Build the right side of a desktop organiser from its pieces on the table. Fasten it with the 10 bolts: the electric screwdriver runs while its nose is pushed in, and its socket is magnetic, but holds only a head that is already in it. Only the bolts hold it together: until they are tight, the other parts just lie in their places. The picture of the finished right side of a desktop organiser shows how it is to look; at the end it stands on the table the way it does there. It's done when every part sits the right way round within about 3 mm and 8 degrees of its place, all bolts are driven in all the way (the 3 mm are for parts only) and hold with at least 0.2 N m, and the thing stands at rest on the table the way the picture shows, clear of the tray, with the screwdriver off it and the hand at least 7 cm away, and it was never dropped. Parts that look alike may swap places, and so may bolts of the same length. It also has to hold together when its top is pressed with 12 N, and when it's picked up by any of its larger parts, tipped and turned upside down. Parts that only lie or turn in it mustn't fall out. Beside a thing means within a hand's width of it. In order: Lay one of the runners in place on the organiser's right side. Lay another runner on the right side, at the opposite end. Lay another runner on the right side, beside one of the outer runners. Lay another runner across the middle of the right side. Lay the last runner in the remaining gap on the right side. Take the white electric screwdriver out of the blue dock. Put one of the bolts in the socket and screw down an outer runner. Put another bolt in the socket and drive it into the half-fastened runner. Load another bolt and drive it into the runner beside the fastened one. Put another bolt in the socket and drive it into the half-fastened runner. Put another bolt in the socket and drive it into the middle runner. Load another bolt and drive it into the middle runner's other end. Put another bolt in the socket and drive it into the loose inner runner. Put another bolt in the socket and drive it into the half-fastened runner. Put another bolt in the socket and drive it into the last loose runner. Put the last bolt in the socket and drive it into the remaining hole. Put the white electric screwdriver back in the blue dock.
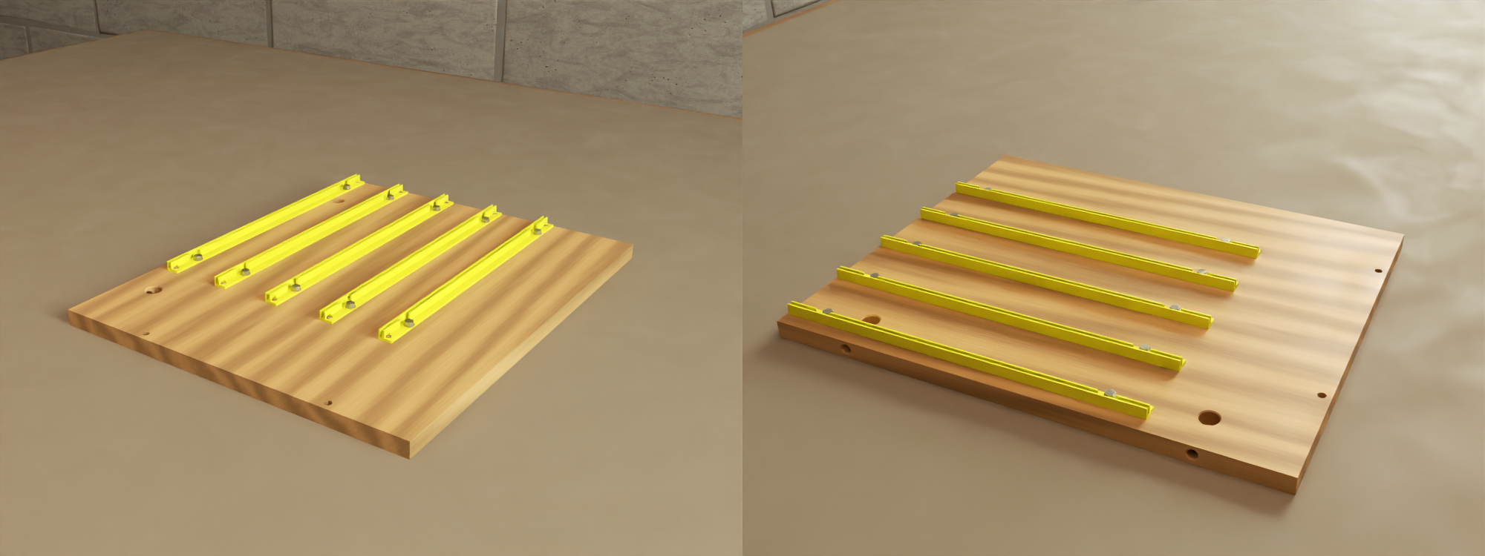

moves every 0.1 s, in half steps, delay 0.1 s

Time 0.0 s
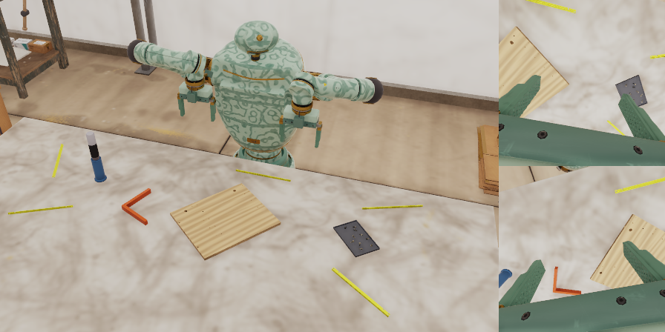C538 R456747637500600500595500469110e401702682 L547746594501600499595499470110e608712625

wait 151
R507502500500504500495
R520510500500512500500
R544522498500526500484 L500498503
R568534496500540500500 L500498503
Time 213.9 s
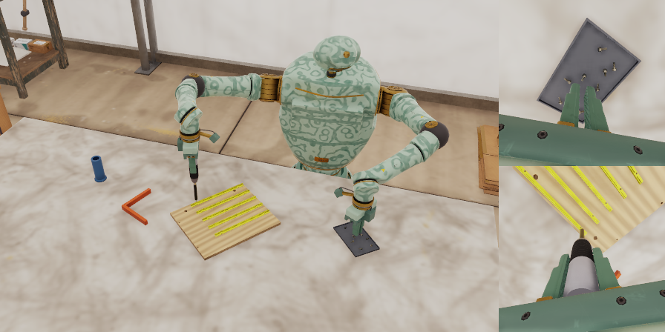C538 R455768587501600501503501400031e451726659 L595806546501600499573500569008e654729582

hold
hold
hold
hold
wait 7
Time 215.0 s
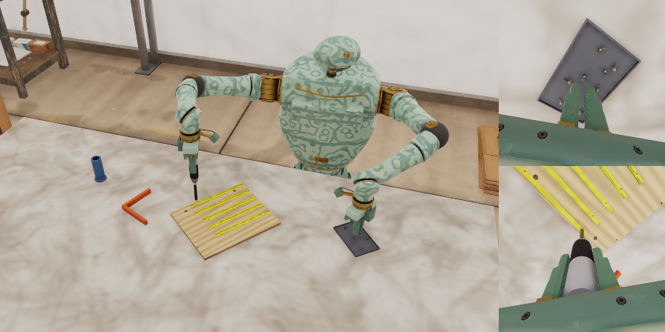C538 R455768587501600501503501400031e451726659 L595806546501600499573500569008e654729582

hold
hold
hold
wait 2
R500502503 L502502501
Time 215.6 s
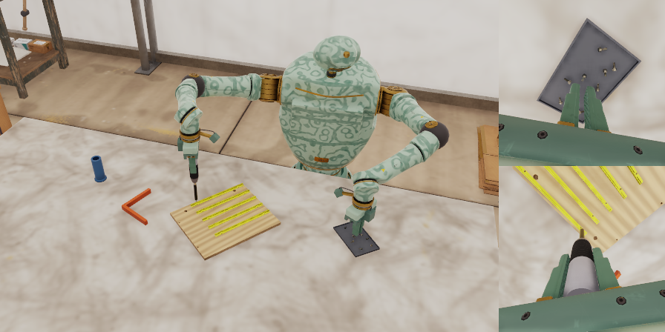C538 R455768587501600501503501400031e451726659 L595806546501600499573500569008e654729582

R501508506 L502510501
R502514507 L502518501
R504514505 L502524501500500503500
R500510503 L502522501
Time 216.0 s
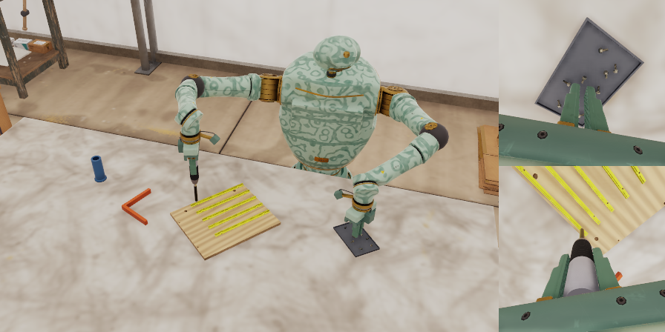C538 R455772588501600501503501400031e450727660 L595809546500600500573500569008e655732582

R500506503 L502518501
R500502503 L500512503
R502502501 L502508501
R502500501 L500504500
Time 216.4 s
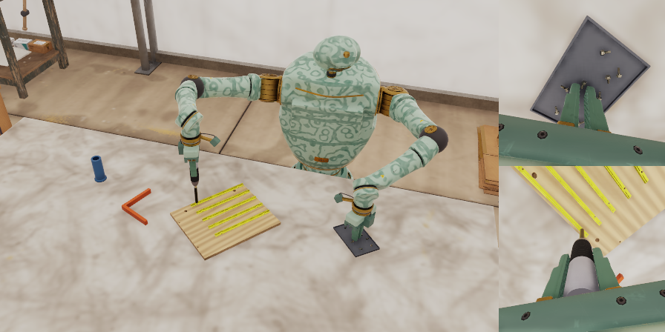C538 R455773588501600501503501400031e450728660 L595812547500600500573500569008e655733581

R502500501 L500502500
R500500503 L500500503
hold
hold
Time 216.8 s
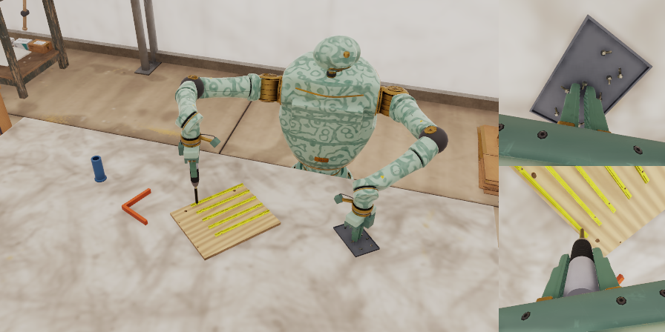C538 R455774588501600501503501400031e450728660 L595813546500600500573500569008e655734581

L502500501500500500492
hold
hold
hold
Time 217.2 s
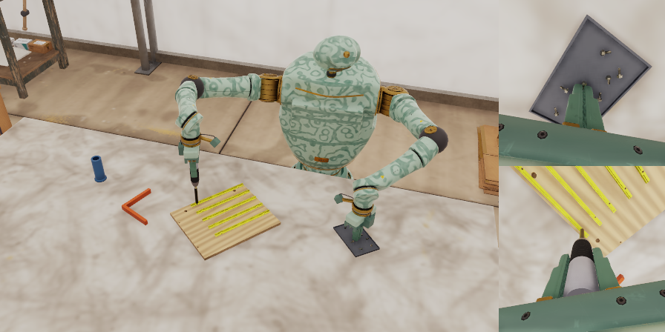C538 R455774588501600501503501400031e450728660 L596813547500600500573500569001e655734581

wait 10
R500498500
hold
R502500501
R502500501
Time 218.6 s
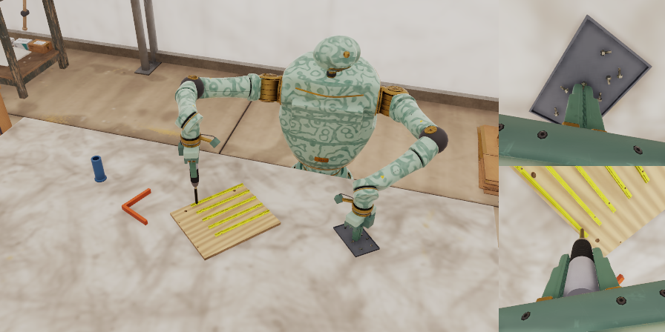C538 R455774588501600501503501400031e450729660 L596813546500600500573500569002e655734581

R500502503
hold
hold
R500500500
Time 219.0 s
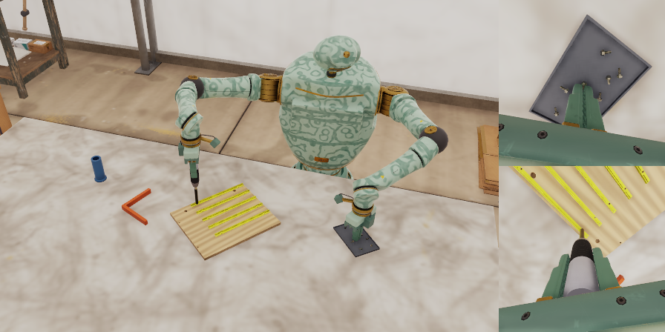C538 R455774588501600500503500400031e450729660 L596813546500600500573500569002e655734581

hold
hold
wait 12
L500494500
R500502500 L500480500
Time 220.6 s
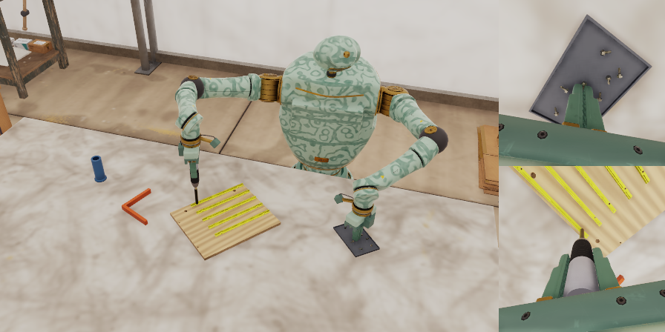C538 R455774588501600500503500400031e450729660 L596813547500600500573500569002e655734581

R500504500 L499460502
R500508503 L498442503
R500508503 L484442505504496505500
L459456512508494513500
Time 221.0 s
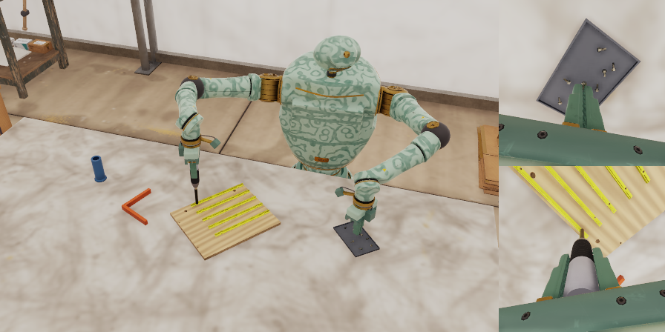C538 R455775588500600500503500400031e450729660 L595804547499600499572501569002e655730582

R500508500 L434476518512490521500e481496498
L413490522514486528500
L402498527516484532500
L398502529518484536500
